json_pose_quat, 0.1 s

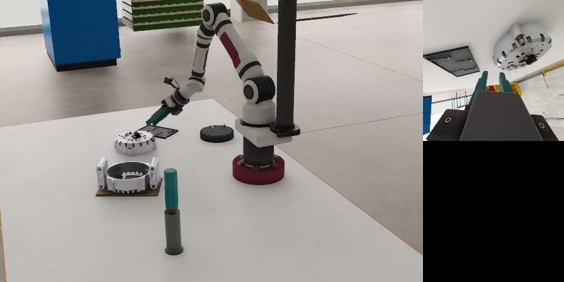R 237 -433 838, 59 -45 -67, 78 54 32, 26. Camera 748 1583 1561, -32 -87 -36, -93 36 -2
{"arm": {"position": [0.237, -0.433, 0.838], "rotation": [0.403, 0.478, 0.780, -0.042], "gripper": 0.026}}

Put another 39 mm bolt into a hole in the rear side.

{"arm": {"position": [0.232, -0.450, 0.833], "rotation": [0.347, 0.531, 0.771, -0.063]}}
